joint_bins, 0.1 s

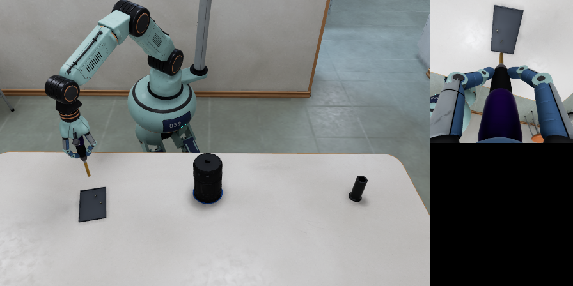R joints 60 29 78 10 68 68, 279 -483 223, 0 1 -100, -66 -75 -1, 22, tips 0 -20 146, 17 9 146, -15 8 145. Torso joints 205. Base. Camera 1317 -610 1109, -63 40 -66, 53 85 1

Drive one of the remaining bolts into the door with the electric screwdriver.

127 132 133 129 119 127 43 128 128 128 128 128 128 128 128 128 128 128 128 128
